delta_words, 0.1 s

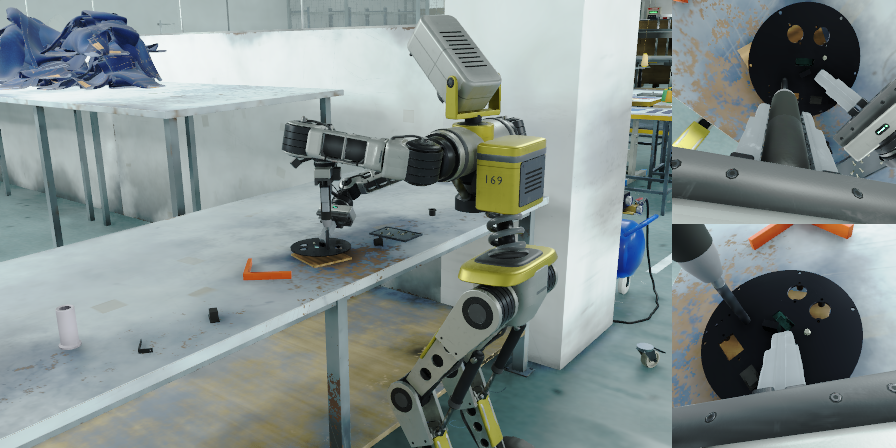R -55 606 1987, -41 57 -71, -87 0 50, 0. L -41 488 1922, 2 100 1, 14 -1 99, 31. Base. Camera 649, -1 27 96, 100 3 0

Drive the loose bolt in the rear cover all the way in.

R down 3 tipaway 0 L down 1 tipaway 0 close 31 B500500500
